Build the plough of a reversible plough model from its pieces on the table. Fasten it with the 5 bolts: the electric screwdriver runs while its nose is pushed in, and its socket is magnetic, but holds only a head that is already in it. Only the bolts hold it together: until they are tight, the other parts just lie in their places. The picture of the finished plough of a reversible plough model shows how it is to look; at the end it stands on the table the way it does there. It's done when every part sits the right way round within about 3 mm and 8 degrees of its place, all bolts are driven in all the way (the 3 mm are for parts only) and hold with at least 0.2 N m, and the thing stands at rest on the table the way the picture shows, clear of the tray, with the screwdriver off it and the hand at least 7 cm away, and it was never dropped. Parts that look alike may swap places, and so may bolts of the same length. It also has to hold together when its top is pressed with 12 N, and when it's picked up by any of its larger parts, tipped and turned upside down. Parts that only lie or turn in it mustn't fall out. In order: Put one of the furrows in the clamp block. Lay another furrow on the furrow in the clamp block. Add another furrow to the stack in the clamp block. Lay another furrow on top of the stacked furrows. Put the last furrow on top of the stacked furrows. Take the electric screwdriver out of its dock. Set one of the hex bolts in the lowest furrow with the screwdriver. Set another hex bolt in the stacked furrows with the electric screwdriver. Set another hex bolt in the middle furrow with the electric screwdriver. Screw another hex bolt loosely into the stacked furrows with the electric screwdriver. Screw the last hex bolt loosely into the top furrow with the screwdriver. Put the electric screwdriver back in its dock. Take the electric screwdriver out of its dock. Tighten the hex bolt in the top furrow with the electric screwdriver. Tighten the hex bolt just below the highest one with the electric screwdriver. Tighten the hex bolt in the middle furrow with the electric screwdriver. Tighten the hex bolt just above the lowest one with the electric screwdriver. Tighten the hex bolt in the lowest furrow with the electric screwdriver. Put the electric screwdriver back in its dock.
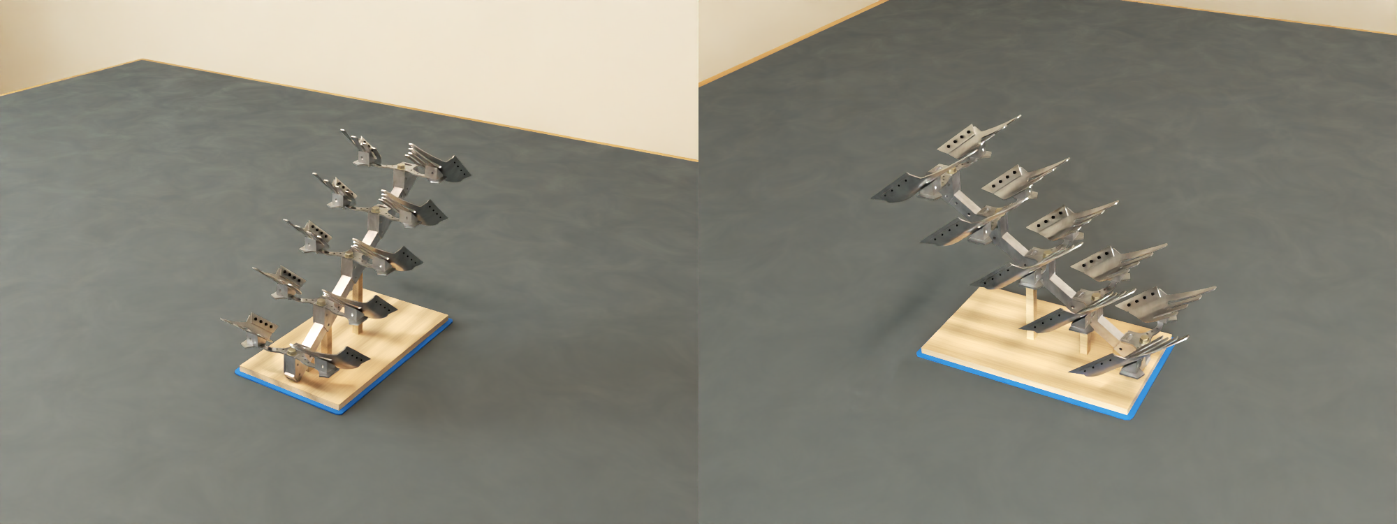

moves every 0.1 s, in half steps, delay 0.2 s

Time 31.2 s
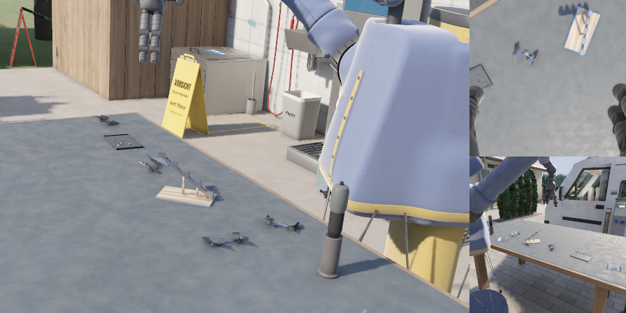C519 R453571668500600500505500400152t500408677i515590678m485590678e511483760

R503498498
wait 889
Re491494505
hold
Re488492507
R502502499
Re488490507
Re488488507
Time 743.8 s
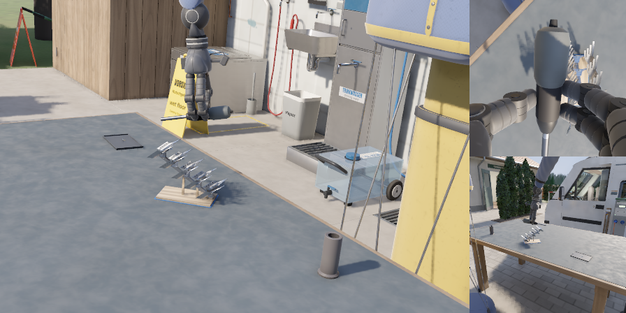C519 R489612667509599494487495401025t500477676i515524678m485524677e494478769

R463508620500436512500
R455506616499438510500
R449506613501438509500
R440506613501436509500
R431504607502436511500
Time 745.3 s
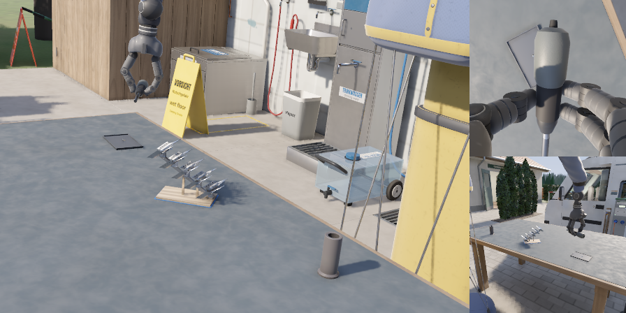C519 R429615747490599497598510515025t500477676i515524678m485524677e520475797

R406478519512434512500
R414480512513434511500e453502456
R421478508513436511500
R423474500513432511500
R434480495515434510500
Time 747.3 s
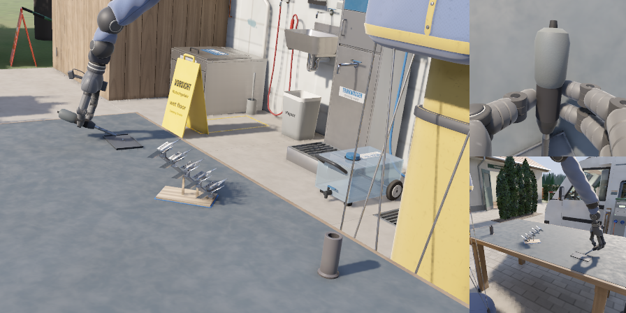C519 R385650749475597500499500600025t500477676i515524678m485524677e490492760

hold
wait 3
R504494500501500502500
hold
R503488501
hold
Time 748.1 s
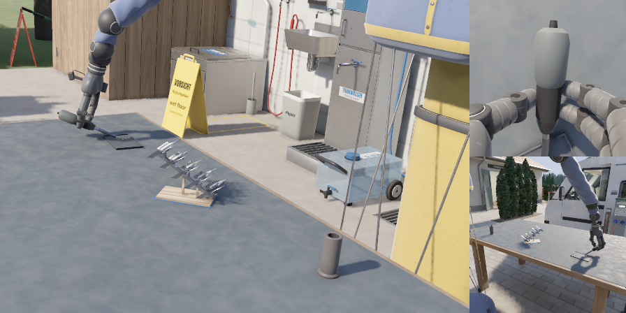C519 R385650749474597501499499600025t500477676i515524678m485524677e490492761

hold
Ri500482493
hold
hold
hold
R504492500
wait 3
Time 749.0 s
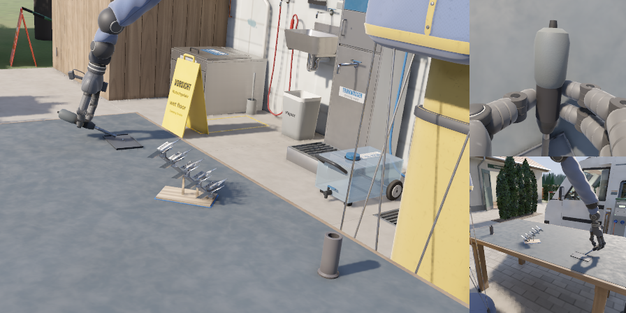C519 R385649750474597501499499600025t500477676i515524678m485524677e490491761

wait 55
R507494500
R517498501499502503500
R525502503499504505500
R524504502
R519504500
R515502498
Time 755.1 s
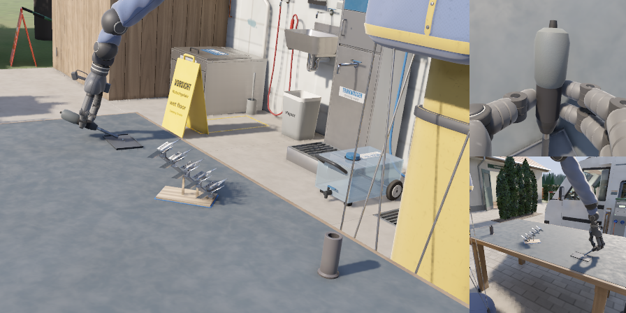C519 R388650750472596501501500600025t500477676i515524678m485524677e493491765

R516496500
R523494500
R531494500
R534494498
R532494499
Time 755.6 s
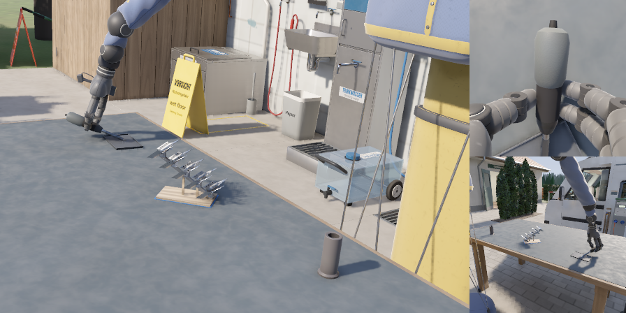C519 R393652750472596501501500600025t500477676i515524678m485524677e495490768

R526494501
R520494498
R511494498
hold
R497494502
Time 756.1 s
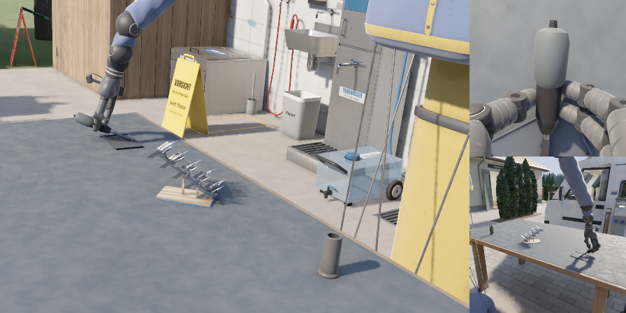C519 R399652750472596501501500600025t500477676i515524678m485524677e497488772

R493494500m500485496
R492494498
R493494500
R497494499501502502500
hold
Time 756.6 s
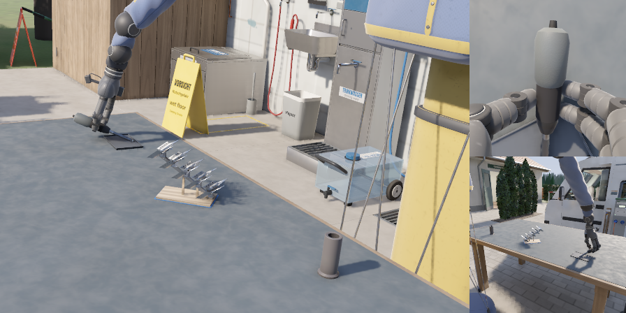C519 R397652750473596500501500600025t500477676i515524678m485524677e496489770

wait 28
Rm500485495
hold
hold
hold
hold
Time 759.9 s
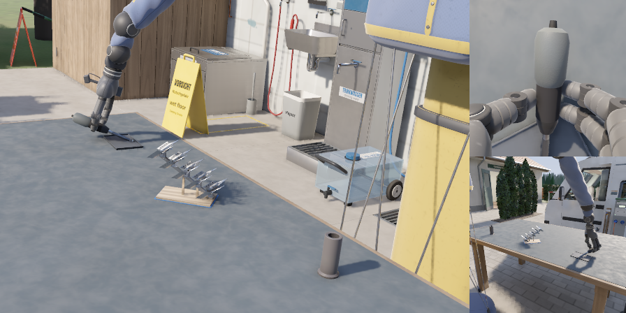C519 R397652750472596501502499600025t500477676i515524678m485524677e496489770

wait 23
R504494502498502501500
R505494509498508501500
R508494516501514502500
R510494520501520502500
R512494521500522500500
R513494518500518500500
R512492512501512502500
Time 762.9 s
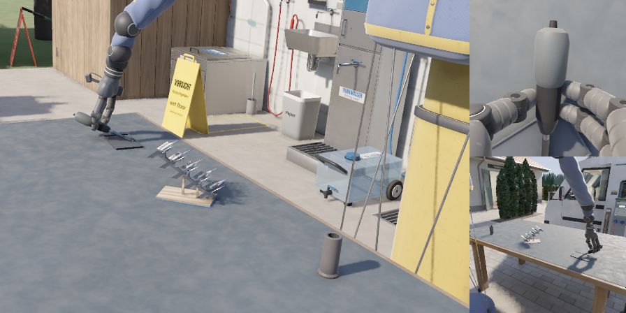C519 R398652754472596504514500599025t500477676i515524678m485524677e497489771

R512492504501506502500
R515494498
R517494497
R514494496
R508494498
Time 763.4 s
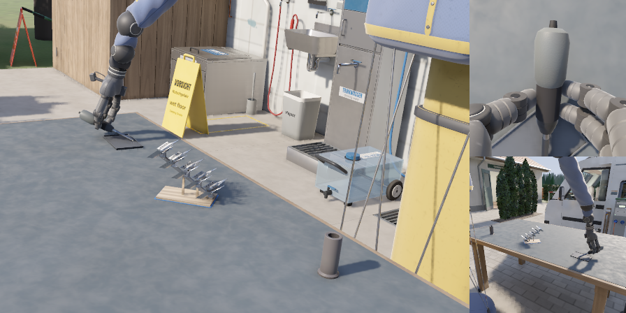C519 R401652756473596506521500598025t500477676i515524678m485524677e499489774

R504494500500502500500
R504494507500508500500
R506494513500514500500
R508494521500520500500
R507494524500524500500
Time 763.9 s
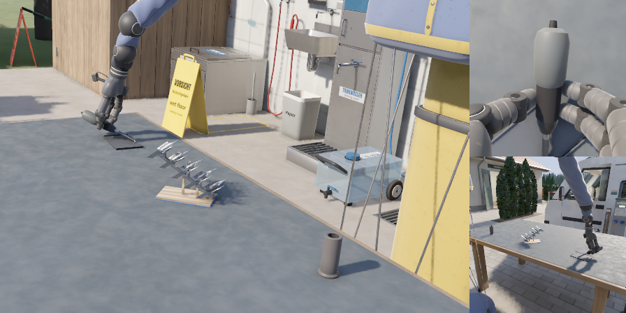C519 R402652757473596508527500596025t500477676i515524678m485524677e499489774

R510494524501526502500
R511494522501524502500
R513494522500524500500
R513494522500524500500
R515494521501524502500
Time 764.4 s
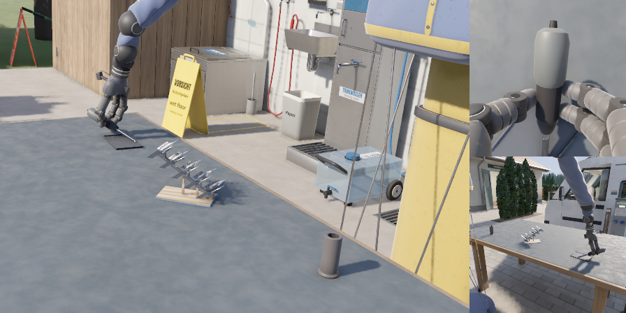C519 R404652763475596513546500589025t500477676i515524678m485524677e500489775

R516492518501524502500
R514492515502520499500
R511494510502514499500
hold
hold
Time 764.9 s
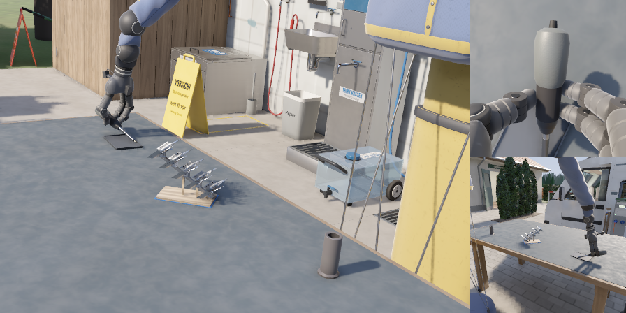C519 R407651768479596518564499577025t500477676i515524678m485524677e501490775

R508494493
R511494487
R513494483e490502487
R514494480
R516494472
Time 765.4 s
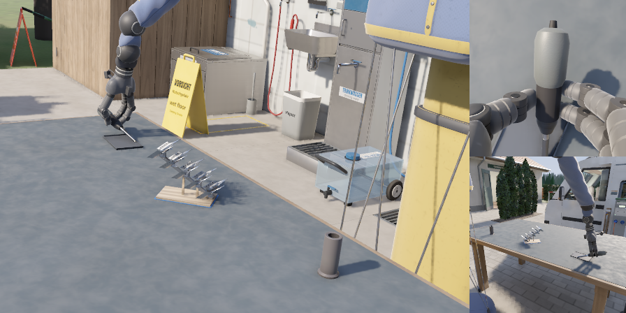C519 R409652767479596519565499576025t500477676i515524678m485524677e500489775

R519494470
R518494473
R518494475
R515494482
R510494489
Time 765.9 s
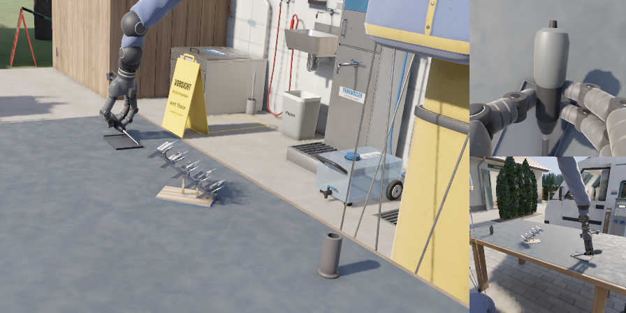C519 R412651760479596519565499576025t500477676i515524678m485524677e501488776

R506494494
R502494499
R500494504
R499494510
R497494511
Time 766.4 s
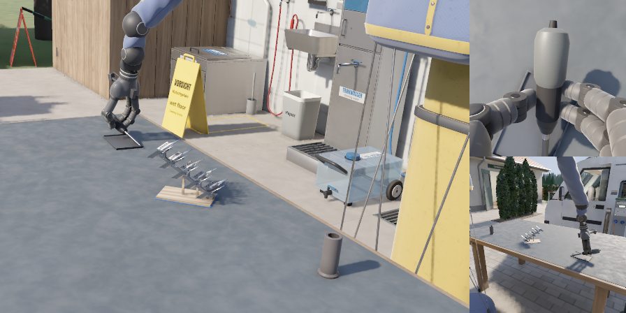C519 R414651758479596519565499576025t500477676i515524678m485524677e501488776

R498494508
R499494503
hold
hold
hold
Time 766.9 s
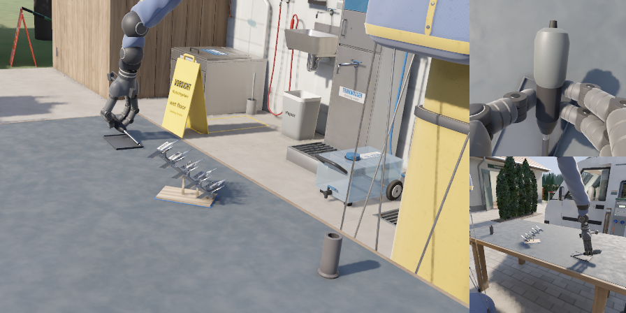C519 R412652760479596519565499576025t500477676i515524678m485524677e501489776

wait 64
R504494500499500503500
R505494497494498506500
R507494496491496508500
R509494495489496509500
R510494494491496508500
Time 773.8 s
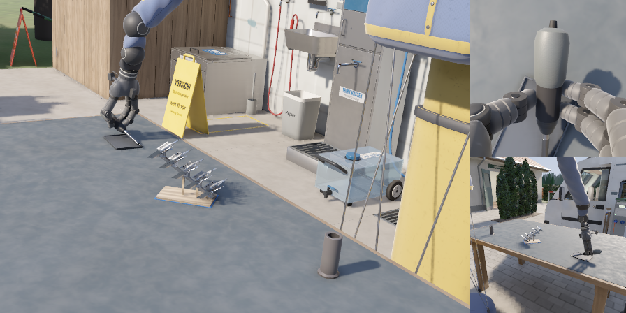C519 R413652760477596516564503577025t500477676i515524678m485524677e503488778

R510494494494498506500
R508494493496498505500
hold
R506494499
R506494499
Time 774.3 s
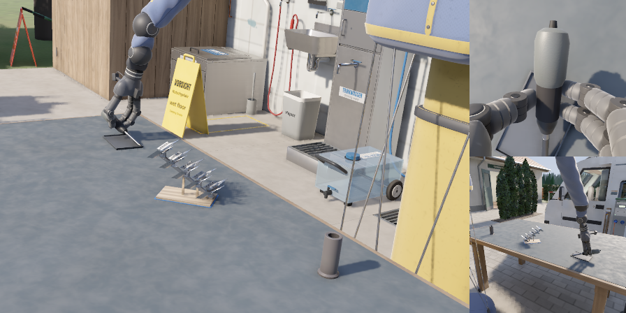C519 R414652758471595509562511578025t500477676i515524678m485524677e506487782

R505494497
R505494497
R505496497
R507496496
R507496496497500502500
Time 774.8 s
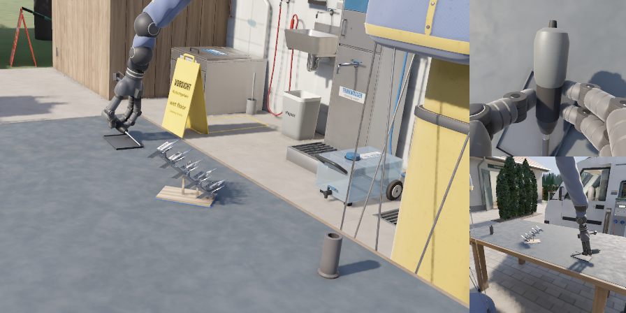C519 R414652758471595509562511578025t500477676i515524678m485524677e506486782

R508496498492496507500
R507496500488494512500
R507494500486494511500
R507496500486494511500
R506496499487492513500
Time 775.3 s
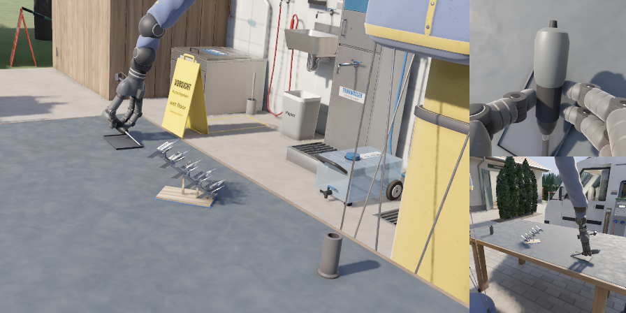C519 R415652758465594501558521579025t500477676i515524678m485524677e510485787

R506496499487492513500
R507496500486492511500
R507496500486492511500
R507496500487494513500
R507496500488494512500
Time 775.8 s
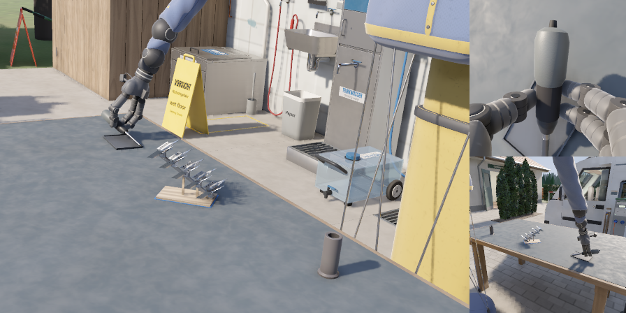C519 R415652758457590489551534579025t500477676i515524678m485524677e515485791

hold
R504494500
R503494501
R499492503
R498490504
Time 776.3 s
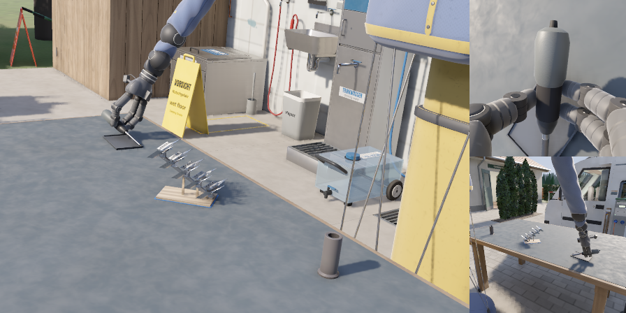C519 R415652758452586482546542578025t500477676i515524678m485524677e516485792

R499488505502502499500
R499486505508504493500
R496484505513506490500
R491486501514508489500
R493490500516508488500
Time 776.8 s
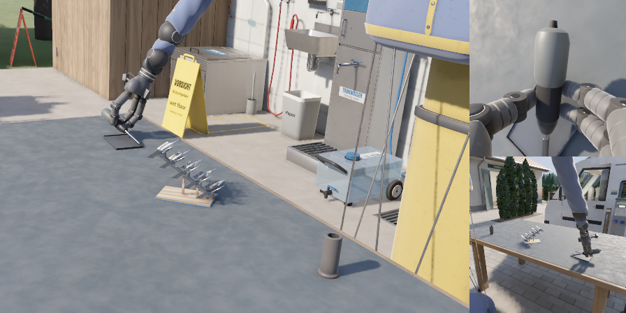C519 R414650760455588486549538579025t500477676i515524678m485524677e515484792

R493490500516508488500
R493492500515508486500
R493490500517508485500
R493490500518508487500e460512457
R495490499516508488500
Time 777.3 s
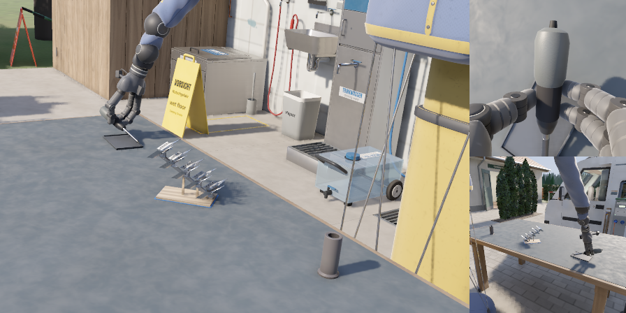C519 R412649761465594501558521579025t500477676i515524678m485524677e510485786

R493490500516508488500
R493492500517508485500
R495490499514506489500
hold
hold
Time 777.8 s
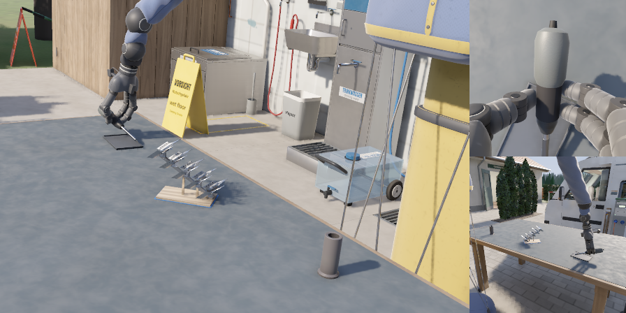C519 R410648762478596517565501576025t500477676i515524678m485524677e502487777

hold
hold
hold
hold
hold
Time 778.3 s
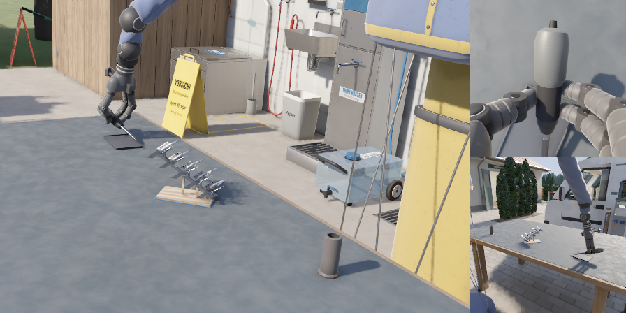C519 R410648762479596519565500576025t500477676i515524678m485524677e501487776

Ri500482494
hold
hold
hold
hold
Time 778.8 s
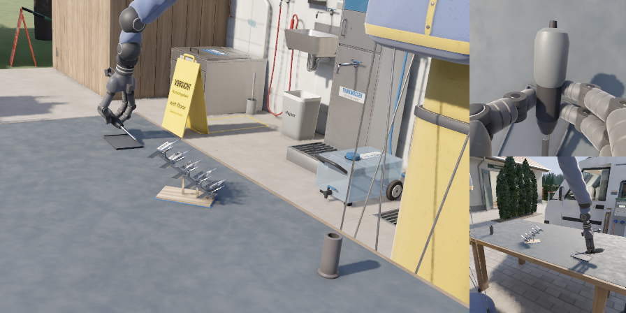C519 R410648762479596519565500576025t500477676i515524678m485524677e501487776

hold
hold
hold
hold
Rm500484495
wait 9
Rt500519493
hold
hold
Rt500520492
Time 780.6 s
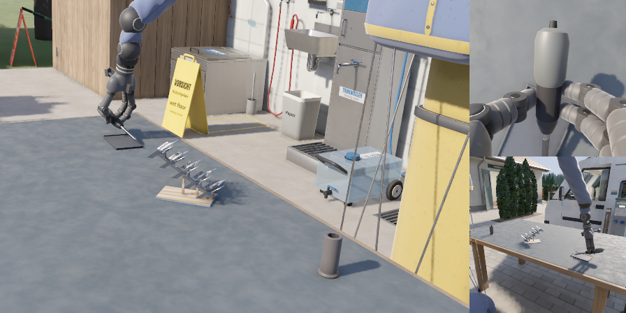C519 R410648762479596519565500576025t500477677i515524678m485524677e501487776

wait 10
Ri500483494
hold
hold
hold
hold
hold
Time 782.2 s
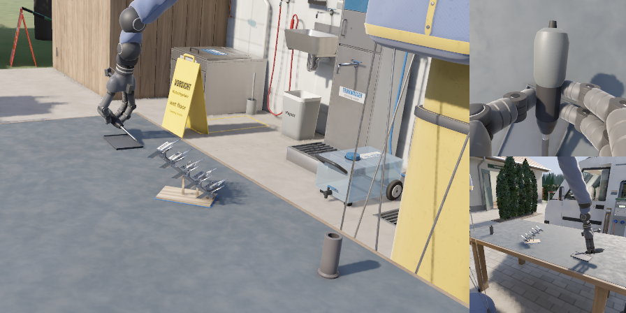C519 R410648762479596519565500576025t500477677i515524678m485524677e501487776

hold
hold
hold
hold
hold
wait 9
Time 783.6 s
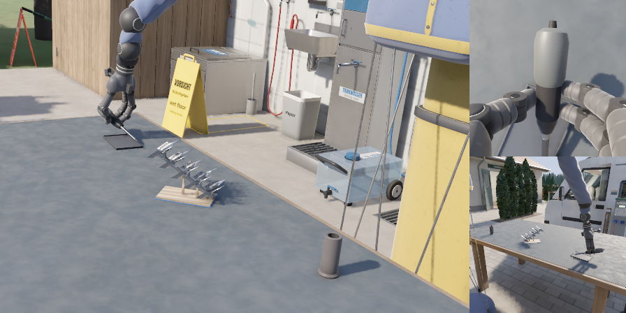C519 R410648762479596519565500576025t500477677i515524678m485524677e501487776

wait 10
R502492499
R502478499
R504460500500502500500
R510436501498506501500
R519422500496514500500
